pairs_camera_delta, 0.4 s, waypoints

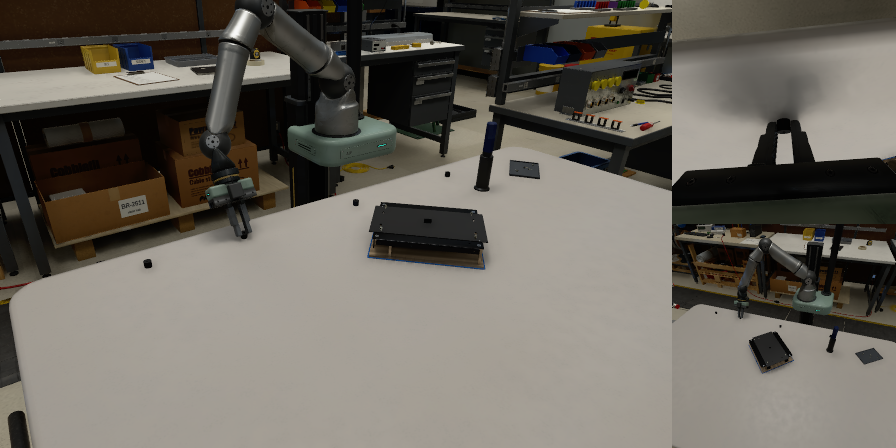R -231 15 1180, 30 95 3, 81 -27 52, 16. Base. Camera 576, 1 -89 -46

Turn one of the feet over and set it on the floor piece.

position x=+3 y=-1 z=-6 rotation rx=+26.6 ry=-9.0 rz=+17.4 grip=-16
